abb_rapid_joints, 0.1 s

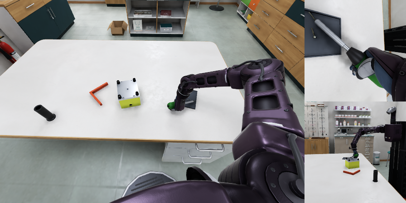R joints 83 53 -124 84 -69 48 7, 471 -266 786, 52 34 -78, -83 0 -56, 0, tips 12 38 99, 17 36 102, 5 27 99, -10 38 102, -24 41 91. Torso joints 680. Base. Head -18 54. Camera 121 -26 1391, 56 -18 -81, -31 -95 0
MoveAbsJ [82.9,53.3,-123.5,84.1,-69.3,48.1,6.5], vmax, fine, tool0;
g_MoveTo 0.0;
Set_thumb [11.6,37.9,99.3];
Set_index [17.2,35.9,102.5];
Set_middle [4.8,27.4,99.0];
Set_ring [-10.1,38.2,102.2];
Set_little [-24.3,40.7,90.5];
Set_torso [679.5];
Set_base [0.0,0.0,0.0];
Set_head [-18.1,53.9];

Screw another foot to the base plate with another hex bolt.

MoveAbsJ [82.7,54.8,-123.3,84.6,-69.5,49.3,2.1], vmax, fine, tool0;
Set_thumb [19.4,61.4,86.5];
Set_index [14.5,9.1,81.9];
Set_middle [5.4,25.8,97.5];
Set_ring [-10.1,38.8,102.2];
Set_little [-25.3,37.4,89.6];
Set_base [0.1,0.0,0.0];
